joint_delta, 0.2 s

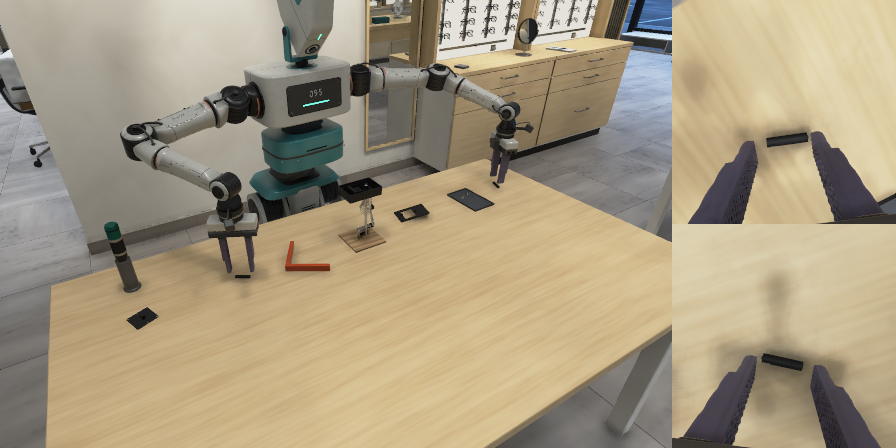R joints 55 81 -71 112 -101 77 63, 364 -409 39, -1 0 -100, -52 -85 0, 53. L joints 84 74 -106 56 -79 72 45, 417 645 39, 0 0 -100, 90 -44 0, 53. Torso joints 340. Base. Camera 1342 -708 784, -71 46 -53, 56 83 -3

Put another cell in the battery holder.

R501489505472526511312500 B500500500
